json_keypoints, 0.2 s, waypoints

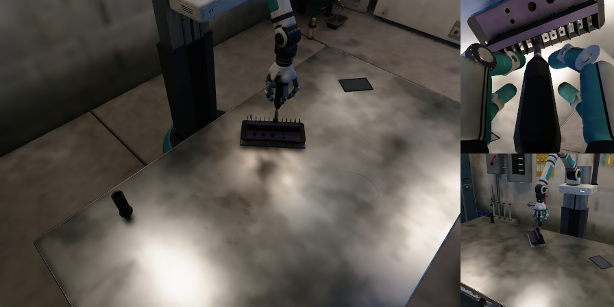R 584 -95 202, 0 0 -100, -81 58 0, 53, tips 0 -35 147, 32 -11 146, 21 28 146, -20 28 146, -34 -10 146. Base. Camera 1103 -917 973, -45 47 -76, 73 69 -1
{"arm": {"points": [583.9, -95.0, 321.6, 614.0, -116.5, 201.7, 554.7, -73.8, 201.4], "thumb": [0.0, -34.5, 146.7], "index": [32.2, -11.2, 146.5], "middle": [20.7, 27.6, 146.2], "ring": [-19.9, 28.5, 146.2], "little": [-33.9, -9.9, 146.4]}, "base": [0.0, 0.0, 0.000]}

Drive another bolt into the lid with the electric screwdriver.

{"arm": {"points": [584.8, -96.4, 322.2, 612.0, -115.4, 202.0, 557.1, -75.9, 202.4], "thumb": [0.0, -29.6, 146.7], "index": [27.9, -9.3, 146.5], "middle": [17.7, 24.7, 146.2], "ring": [-18.3, 24.7, 146.5], "little": [-29.5, -9.4, 146.3]}, "base": [0.1, -0.3, 0.000]}
